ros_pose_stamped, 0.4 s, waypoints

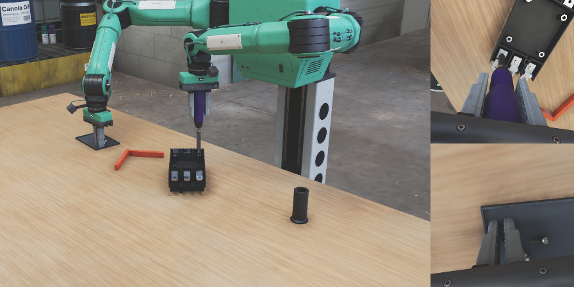R 560 -385 775, 0 0 -100, -2 -100 0, 7. L 465 8 960, 1 1 -100, 87 -50 0, 35. Camera 1588 1117 1479, -68 -63 -37, -68 73 1
right_pose: {position: {x: 0.5600, y: -0.3854, z: 0.7751}, orientation: {x: -1.000, y: 0.012, z: 0.000, w: 0.002}}
right_gripper: {position: 0.0067}
left_pose: {position: {x: 0.4651, y: 0.0083, z: 0.9603}, orientation: {x: -0.865, y: -0.502, z: -0.005, w: 0.001}}
left_gripper: {position: 0.0345}

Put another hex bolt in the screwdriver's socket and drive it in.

right_pose: {position: {x: 0.5601, y: -0.3854, z: 0.7750}, orientation: {x: -1.000, y: 0.017, z: 0.000, w: 0.003}}
right_gripper: {position: 0.0003}
left_pose: {position: {x: 0.4681, y: 0.0090, z: 0.9588}, orientation: {x: -0.865, y: -0.502, z: -0.004, w: -0.001}}
left_gripper: {position: 0.0004}
